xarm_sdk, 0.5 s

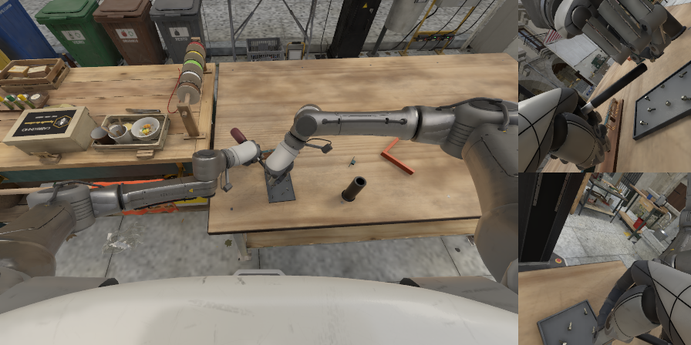R 470 -64 68, -1 0 -100, -63 78 0, 0, tips 19 45 122, 20 56 123, 7 48 67, -11 46 60. L 583 7 36, 41 -26 -88, -40 81 -43, 0, tips 23 -67 114, 22 -45 68, 6 -43 69, -10 -39 64. Base. Head 0 58. Camera 125 0 683, 53 0 -85, 0 -100 0
right.set_servo_cartesian([470.1, -63.8, 68.1, 179.7, -0.3, -140.8])
right.set_gripper_position(0)
right.move_thumb(18.7, 45.0, 122.4)
right.move_index(19.7, 56.5, 123.2)
right.move_middle(7.3, 48.3, 67.5)
right.move_ring(-10.9, 46.3, 60.0)
left.set_servo_cartesian([583.5, 7.5, 35.9, -154.0, 13.2, -147.4])
left.set_gripper_position(0)
left.move_thumb(23.1, -66.6, 113.6)
left.move_index(22.4, -45.2, 68.4)
left.move_middle(5.6, -42.8, 69.2)
left.move_ring(-10.5, -39.3, 63.7)
base.move(0.0, 0.0, 0.0)
head.move(0.0, 58.1)

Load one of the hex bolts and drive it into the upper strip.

right.set_servo_cartesian([477.0, -56.8, 69.5, 176.9, -0.2, -152.4])
right.move_thumb(19.7, 51.8, 119.4)
right.move_index(20.8, 50.5, 120.2)
right.move_middle(7.3, 48.3, 67.4)
right.move_ring(-10.9, 45.5, 60.6)
left.set_servo_cartesian([583.2, 7.5, 36.8, -154.1, 13.3, -147.4])
left.move_thumb(23.8, -69.8, 111.7)
left.move_index(22.2, -46.2, 65.3)
left.move_middle(5.6, -51.8, 65.2)
left.move_ring(-11.4, -46.6, 57.0)
